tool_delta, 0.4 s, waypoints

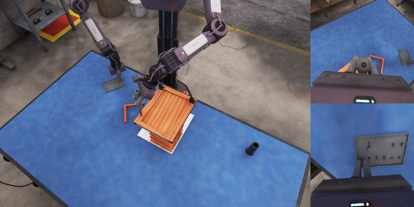R -307 1166 1032, 0 100 0, -91 0 -41, 6. L -128 861 609, -56 81 -17, -29 0 96, 29. Base. Camera 1186, -3 83 56, 100 4 0

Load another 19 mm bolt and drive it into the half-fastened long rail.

R500500506500500500503 L496500504499499501471 B500500500
